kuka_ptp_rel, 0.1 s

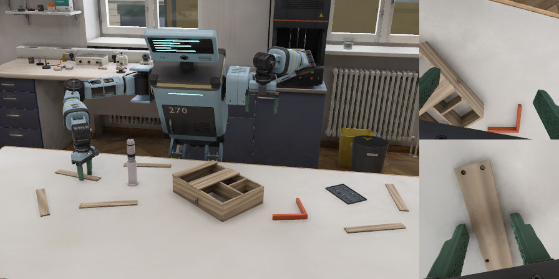R joints 124 59 -112 94 -90 71 -43, 522 -384 772, 0 0 -100, 98 -21 0, 50. L joints 24 115 30 119 123 -96 39, 370 375 1076, 0 -1 -100, 0 100 -1, 110. Torso joints 352. Base. Camera 2185 440 1643, -92 -15 -37, -16 99 1

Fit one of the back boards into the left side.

R: PTP_REL {A1 0.05, A2 0.04, A3 0.03, A4 0.05, A5 0.00, A6 0.06, A7 0.02}
R: GRIP(10.0)
